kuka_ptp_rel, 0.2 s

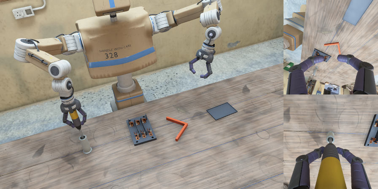R joints 124 39 -128 102 -68 20 59, 408 -328 203, 2 1 -100, 0 100 1, 26, tips 0 -22 146, 0 20 146. L joints 128 57 -118 102 -75 34 -13, 378 331 268, 0 -34 -94, 87 47 -17, 31, tips 0 24 130, 0 -24 131. Torso joints 496. Base. Camera 1372 -186 1025, -78 16 -61, 29 95 -12

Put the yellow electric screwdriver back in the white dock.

R: PTP_REL {A1 -3.10, A2 0.18, A3 -0.30, A4 -0.15, A5 1.85, A6 -2.69, A7 0.14}
R: GRIP(10.9)
L: GRIP(31.6)
